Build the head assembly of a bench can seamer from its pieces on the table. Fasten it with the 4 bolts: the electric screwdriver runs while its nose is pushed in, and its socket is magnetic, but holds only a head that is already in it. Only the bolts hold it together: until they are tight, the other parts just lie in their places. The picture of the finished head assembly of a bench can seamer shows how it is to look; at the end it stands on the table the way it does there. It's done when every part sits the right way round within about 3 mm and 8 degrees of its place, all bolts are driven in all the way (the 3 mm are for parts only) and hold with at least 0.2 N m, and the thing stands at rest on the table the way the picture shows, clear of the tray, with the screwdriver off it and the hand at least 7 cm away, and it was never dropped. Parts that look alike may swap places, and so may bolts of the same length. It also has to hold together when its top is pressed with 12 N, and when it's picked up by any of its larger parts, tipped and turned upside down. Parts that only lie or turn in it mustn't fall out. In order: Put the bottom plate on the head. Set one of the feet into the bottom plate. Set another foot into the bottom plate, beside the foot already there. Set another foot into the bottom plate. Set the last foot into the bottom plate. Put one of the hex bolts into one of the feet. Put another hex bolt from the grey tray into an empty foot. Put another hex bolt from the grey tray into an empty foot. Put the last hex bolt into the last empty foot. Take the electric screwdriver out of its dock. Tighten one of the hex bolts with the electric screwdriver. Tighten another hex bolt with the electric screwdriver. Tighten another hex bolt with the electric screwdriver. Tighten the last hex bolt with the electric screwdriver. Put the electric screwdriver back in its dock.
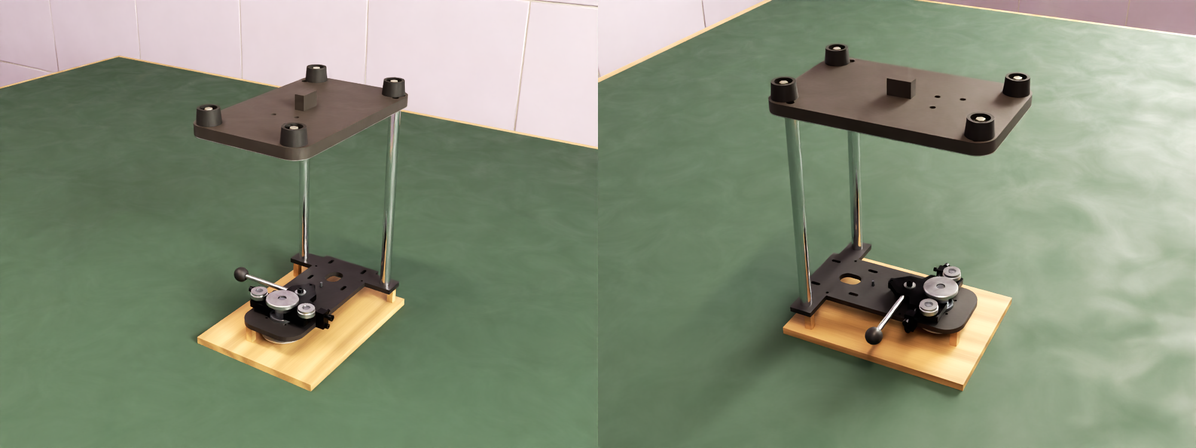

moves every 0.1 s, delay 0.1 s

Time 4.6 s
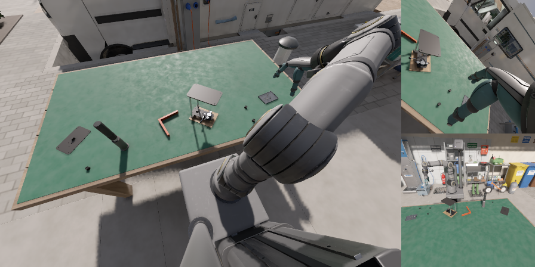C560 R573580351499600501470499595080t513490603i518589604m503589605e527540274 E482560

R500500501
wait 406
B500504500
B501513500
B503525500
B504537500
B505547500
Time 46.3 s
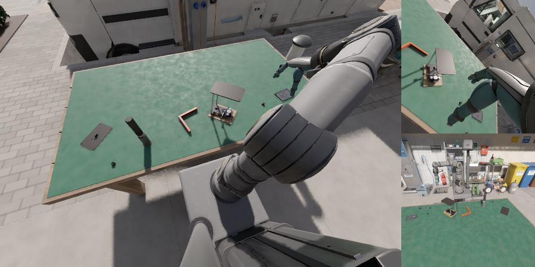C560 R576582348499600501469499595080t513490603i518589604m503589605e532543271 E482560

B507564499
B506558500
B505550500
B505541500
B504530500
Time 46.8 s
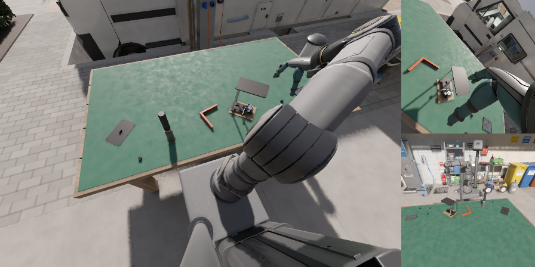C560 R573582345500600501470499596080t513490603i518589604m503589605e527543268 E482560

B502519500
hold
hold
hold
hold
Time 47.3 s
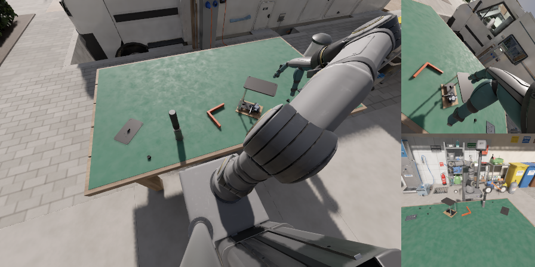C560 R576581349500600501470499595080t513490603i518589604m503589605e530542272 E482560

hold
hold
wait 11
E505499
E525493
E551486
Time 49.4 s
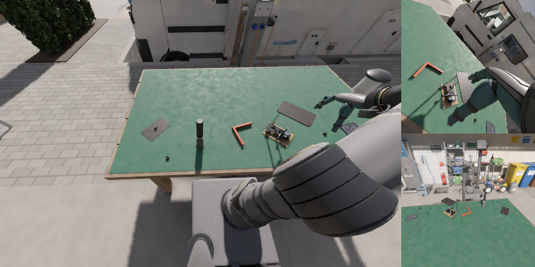C556 R601582321500600501497499600080t513490603i518589604m503589605e535543259 E499556

hold
hold
hold
hold
hold
hold
hold
hold
hold
Ri501500500m501500500
Ri502500500
Rm502500500
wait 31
R500499501
R500497501
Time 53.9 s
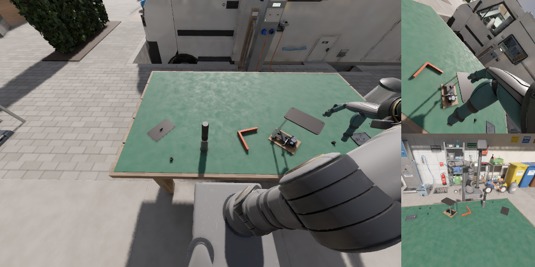C555 R605583315500600501503499600080t513490603i520589604m505589605e537543257 E501555

R498496502
R493496506500499500500
R485499512500497500500t500504501i500493501m500496500
R474505520500495500500t500509501i500487501m500490500
R464512526500494500500t500511501i500486501m500488500
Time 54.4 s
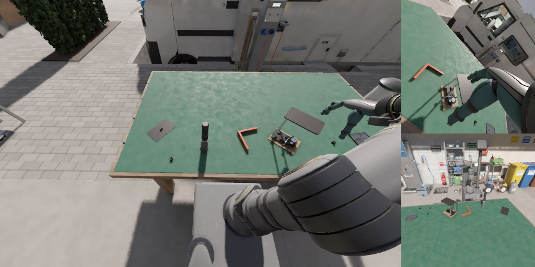C555 R603582317500600501501499600080t513491604i520585605m505588605e536543256 E501555

R455518532500492500500t500513500i500489500m500488500
R449522535500492500500t500511500i500489500m500488500
R446524538500491500500t500512500i500489500m500488500
R444526538500491500500t500513500i500489500m500488500
R444527538500491501500t500512500i500489500m500488500
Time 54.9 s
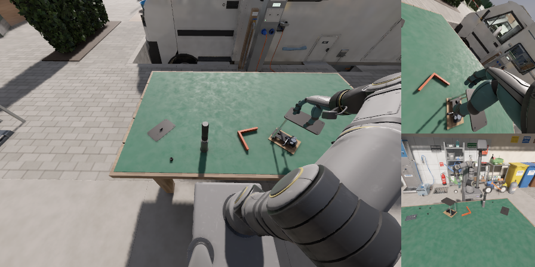C555 R585589329500600501491499600046t513509605i520566606m505569605e532544253 E501555

R444527538500490501500t500510500i500494500m500490500
R443527538500490500500t500503500i500495500m500495500
R443527539500490500500t500503500m500497500
R443527540500491500500t500501500
R444527540500491501500t500507499i500496499m500496499
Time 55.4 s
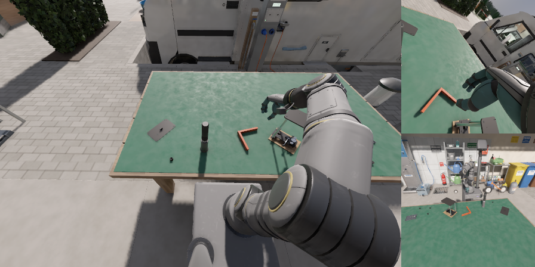C555 R563599344500600500478500598025t513519605i520557606m505558605e532544253 E501555

R446527541501491500500t501513497i499493498m500493498
R446528540501491500500t500501500i500501500m500499500
R445528539501491500500m500502501
R444528536501490501500
R441528532501490501500
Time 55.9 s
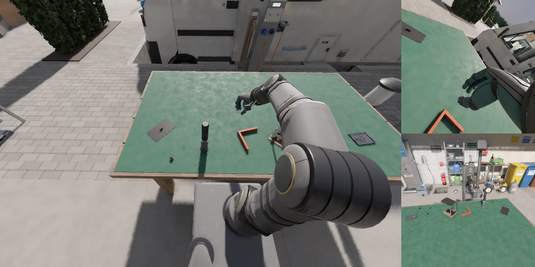C555 R542610360500600500467500594019t513524604i520556605m505555605e536543262 E501555

R439527527501490501500
R437527519500491500500
R436526514500491500500
R435527510501491500500
R434527507501491501500
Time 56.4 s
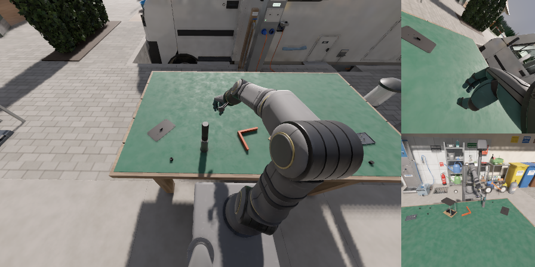C555 R519621365500600499455501589022t513522604i520557605m505556606e540545270 E501555

R433526505501491501500
R432526503500491501500
R432526503500490500500
R432527503500490500500
R432528503501490500500
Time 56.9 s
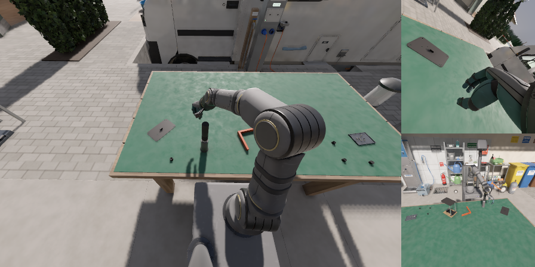C555 R493632367500600499444501583022t513522605i520557605m505556606e538549282 E501555

R432529502501491501500
R432528502501491501500
R433528502500491501500
R433528502500491500500
R434528503500491500500
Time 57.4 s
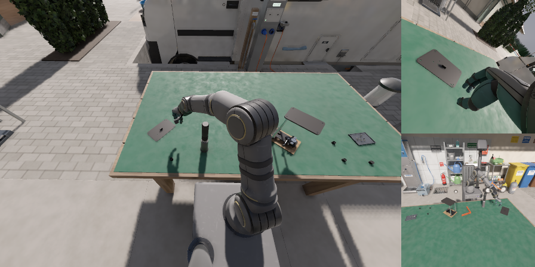C555 R467643368500600499434500575022t513522605i520557605m505556606e527556294 E501555

R435527504501491500500
R439526504501491501500
R449524504501493501500
R460522503501494501500
R475517502
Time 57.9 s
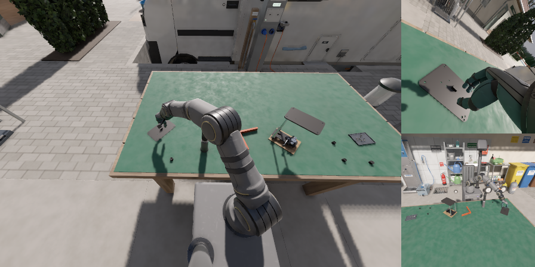C555 R443653370500600499426501567022t513522605i520557605m505556606e513570302 E501555

R486512502
hold
hold
hold
hold
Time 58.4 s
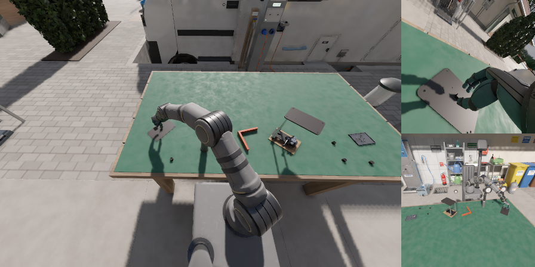C555 R438657370500600500424500565022t513522605i520557605m505556606e509576304 E501555

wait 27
R501500500
R501502501
R501505503
R502510505
R502514507
R502516507
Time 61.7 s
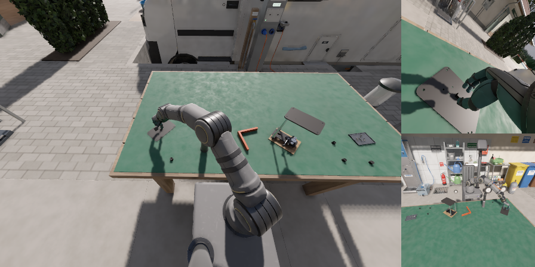C555 R438659371500600500424500565022t513522605i520557605m505556606e508577305 E501555

R502516506
R501514504
R501511502
R501507501500501500500
R501505500
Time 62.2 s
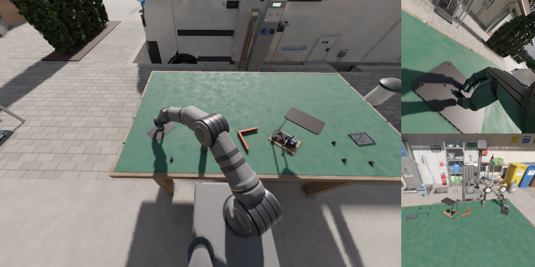C555 R438665373500600500424500565022t513522605i520557605m505556606e508582307 E501555

hold
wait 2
Rt500504500i500496500m500496500
Rt500506500i500495500m500495500
Ri500494500m500494500
Rt500506500i500494500m500494500
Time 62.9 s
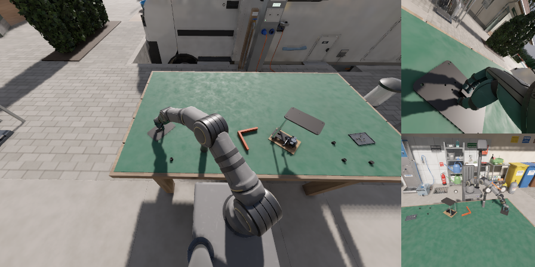C555 R438666373500600500425500566017t512523605i520553606m505553606e507582307 E501555

Rt500507500i500494500m500494500
Rt500507500i500494500m500494500
R501501500t500508499i500494499m500499499
R501501500t500509499i500499499
Rt500508499
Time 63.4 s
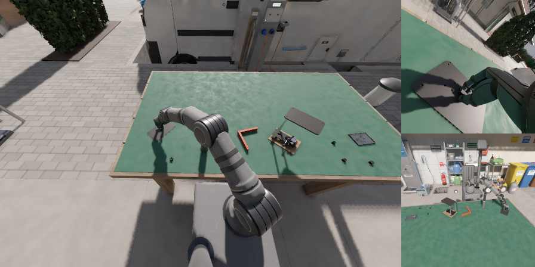C555 R438665373500600500425500566006t512529605i520547606m506548606e507582307 E501555

R501498499t501506498i499496499m500496499
R500496500t501510496i499492498m499493498
R500492500t502513495i498489497m499491497
R501488499t502514495
R501484500500500501500i498492497
R500483500i498493497
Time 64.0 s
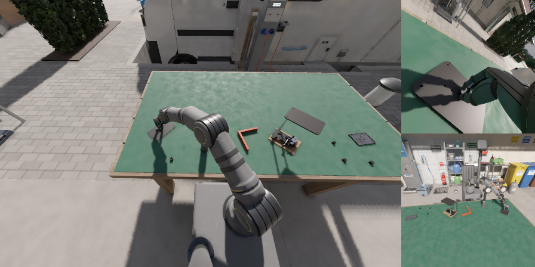C555 R438664373500600500425500566001t512532605i520545606m505546605e507581307 E501555

R500486501
R500489501
hold
R501495500t501513495
hold
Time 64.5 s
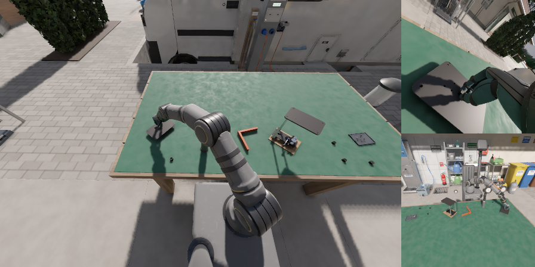C555 R438660373499600500425500566001t512532605i520545605m505546605e508580306 E501555

hold
hold
hold
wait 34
Rt501513496
hold
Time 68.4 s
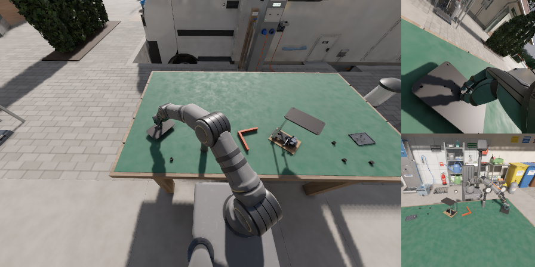C555 R438660373499600500425500566001t512532604i520545605m505546605e508579306 E501555

hold
Rt501513495
hold
hold
hold
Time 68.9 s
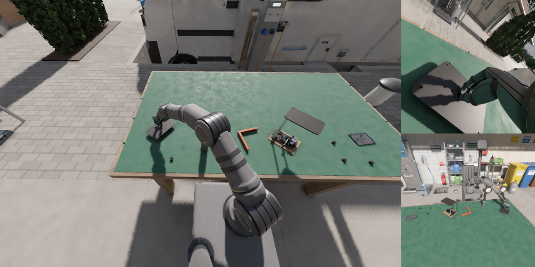C555 R438660373499600500425500566001t512532605i520545605m505546605e508579306 E501555

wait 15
Rm500493496
hold
hold
Rm499494497
hold
hold
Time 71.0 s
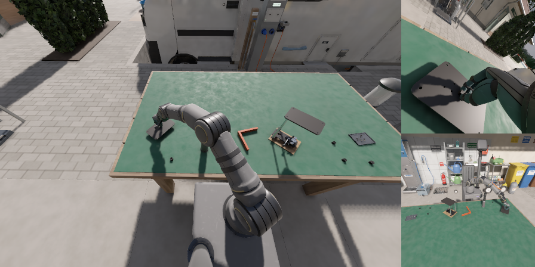C555 R438660373499600500425500566001t512532605i520545605m505546605e508579306 E501555

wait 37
Ri498493497
hold
hold
hold
hold
hold
hold
hold
hold
R501497500
R501495500
R501491500
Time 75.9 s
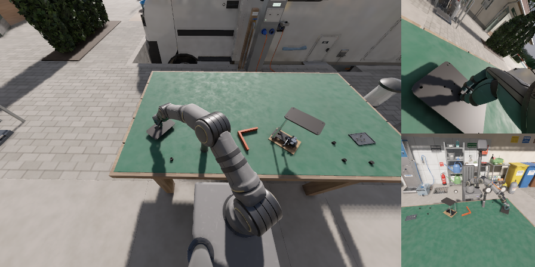C555 R438660373499600500425500566001t512532605i519545605m505546605e508579306 E501555

R501484500
R501475500
R501462499
R501452499
R501447499
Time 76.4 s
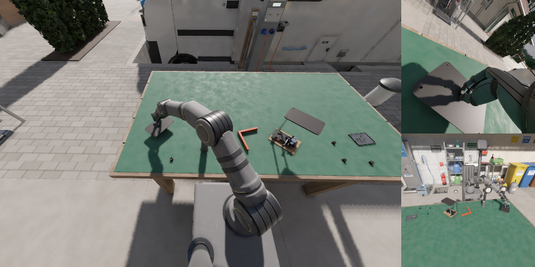C555 R438652373499600500425500566001t512532605i519545605m505546605e509577305 E501555

R501449500
R501458500
R501469500
R501482500
R501490500
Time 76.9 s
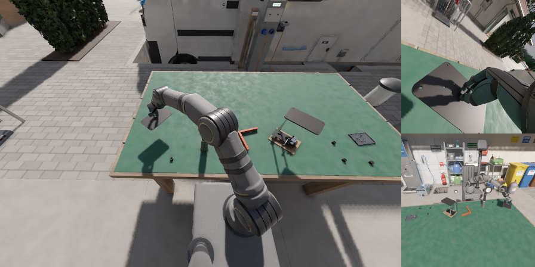C555 R438636373499600500425500566001t512532605i519545605m505546605e511571302 E501555

hold
hold
hold
Rt501513496
hold
hold
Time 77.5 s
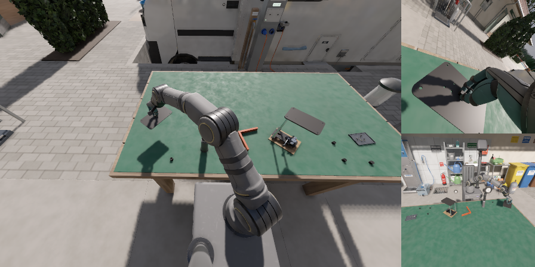C555 R438635373499600500425500566001t511532605i519545605m505546605e511570301 E501555

Rt501513495
R501496500
R501491500e501494502
R501483500e501486502
R501473500e501476501
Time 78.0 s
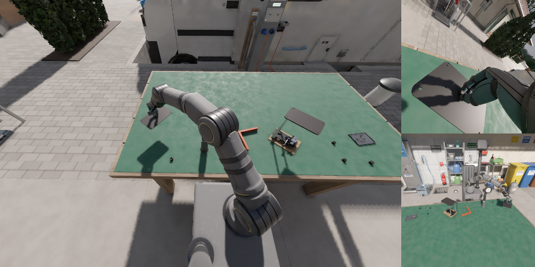C555 R438634373499600500425500566001t511532605i519545605m505546605e511570301 E501555

R501466499e500467501
R501459499e500461500
R501456499e499457501
R501455500e499455501
R501458500e499455502
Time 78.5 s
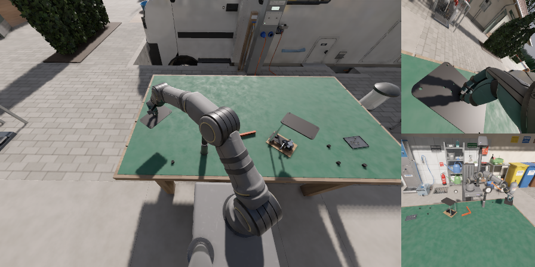C555 R442631373499600500424500565001t511532605i519545605m505546605e517568302 E501555

R501463500e499458503
R501471500i499494498e499463504
R501480500e499472504
hold
Ri499493497
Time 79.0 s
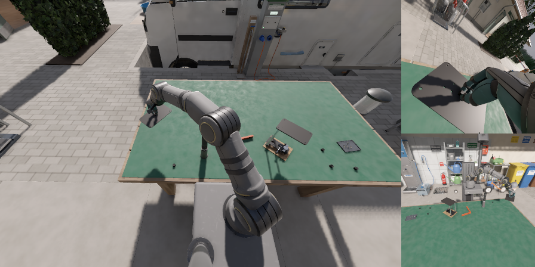C555 R438634376499600500425500566001t511532605i520545605m505546605e512571304 E501555

hold
hold
R501497500
hold
hold
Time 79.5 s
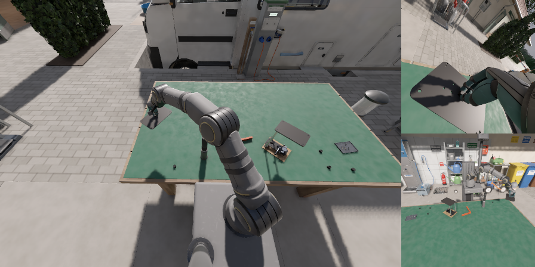C555 R438633374499600500425500566001t511532605i520544605m505546605e512569303 E501555

hold
hold
hold
B500496500
B500486500
Ri498494498 B500473500
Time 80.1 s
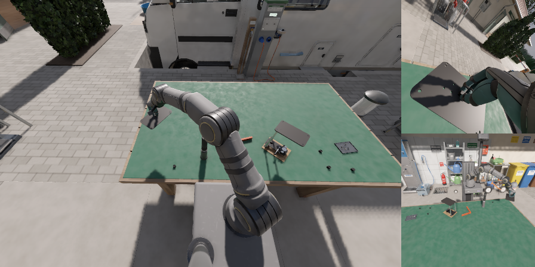C555 R438633374500600500424500566001t511532605i520544605m505546605e512569303 E501555

B501460500
Rt502513495 B501450500
B501442501
B501437501
B501434501
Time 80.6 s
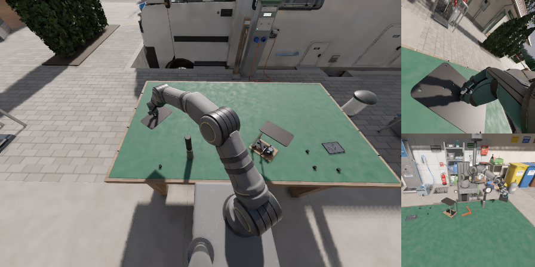C555 R445633376499600500425500566001t511532604i520544605m505546605e516569304 E501555

B501434500
B501437500
B501443500
B501451501
B501461500
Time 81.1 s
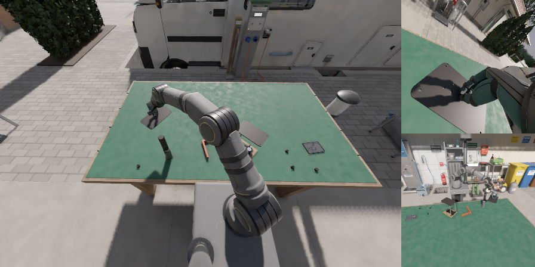C554 R438633377499600500424500565001t511532604i520544605m505546605e510569306 E501555

B500473500
B500487500
hold
hold
Ri498493497
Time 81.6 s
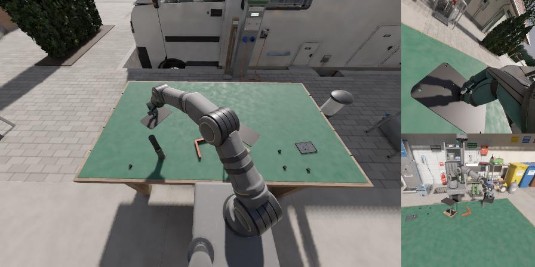C554 R435633377499600500424500565001t511532604i520544605m505546605e509569307 E501555

hold
hold
Rt503513495
hold
hold
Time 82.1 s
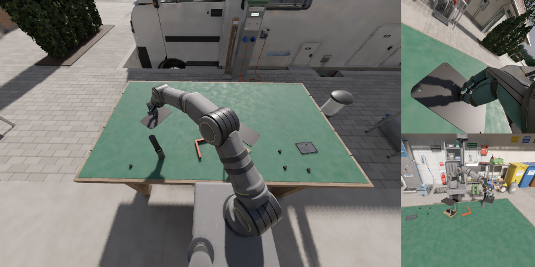C555 R439636373499600500423500564001t511532604i520544605m505546605e514572304 E501555

hold
hold
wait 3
Rm500493496
hold
hold
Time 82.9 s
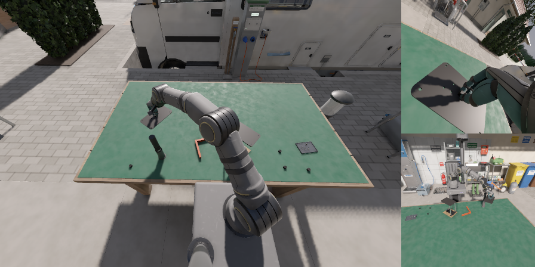C555 R439636373499600500423500564001t512532604i520544605m505545605e514572304 E501555

Rt502513496m500494497
hold
hold
hold
hold
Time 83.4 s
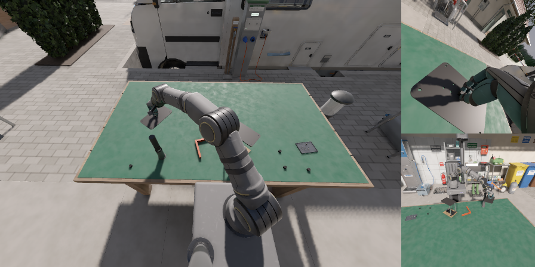C555 R439636373499600500423500564001t512531605i520544605m506545605e514572304 E501555

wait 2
R502498500
R505498499500499500500
R508497498500497500500
R513497497500495500500
R518496497500493500500
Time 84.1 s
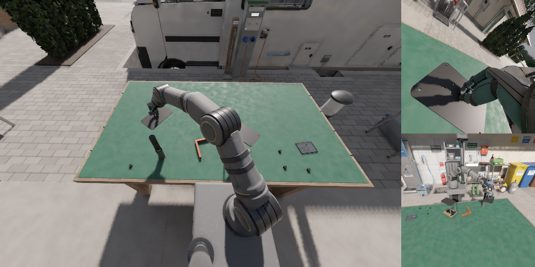C555 R440635373499600500422500563001t512531605i520544605m506545605e515571304 E501555

R522496496500492500500
R526495496500491500500
R530495495500489500500t502514495i499494497
R533494494500488500500
R536495493499487500500
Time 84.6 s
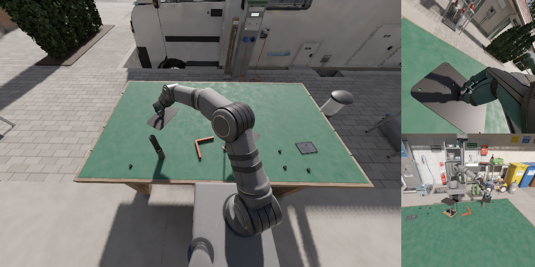C555 R449635372500600500415500553001t512531605i520544605m506545605e522567304 E501555

R537495492499487500500i498494498
R537495492499486500500
R538494492500485500500
R538495492500485500500
R539495492500485500500
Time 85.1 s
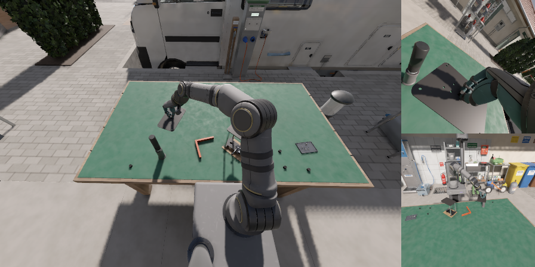C555 R463633369500600500407500537001t512532605i520545605m506545605e534564304 E501555

R540496493500485500500
R541496493499484500500
R542497492499484500500
R543499491499483500500
R544500490499483500500
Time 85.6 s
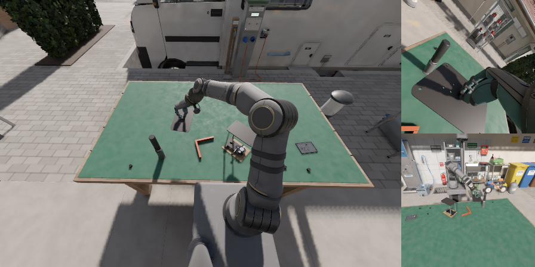C554 R474630370500600500402500519001t512532605i519545605m506545605e541560306 E501555

R546501490499482500500
R548501490500482500500
R550502490500481500500
R553502490500480500500
R554502490499479500500
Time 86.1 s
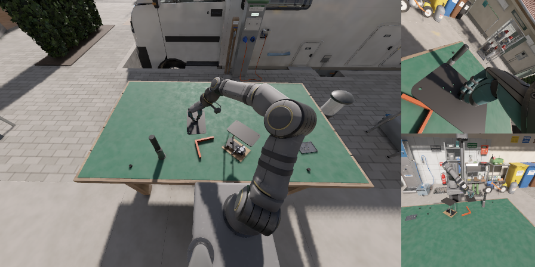C554 R492631366499600500400500495001t512532605i519545605m506545605e551560304 E501555

R556503490499479500500
R557504490499478500500
R559504490499478500500
R560504491500477500500
R560505490500477499500
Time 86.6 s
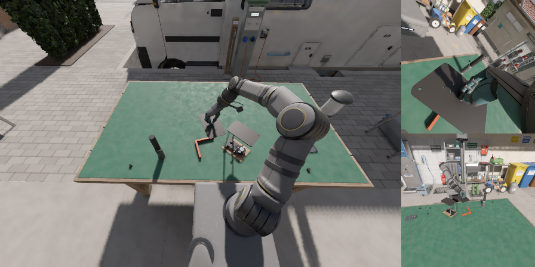C554 R514633363499600500406499466001t512531605i519545605m506545605e559562303 E501555

R560506490500477499500
R559507490499477499500
R558507491499478499500
R553507492499480499500
R546507492499484499500
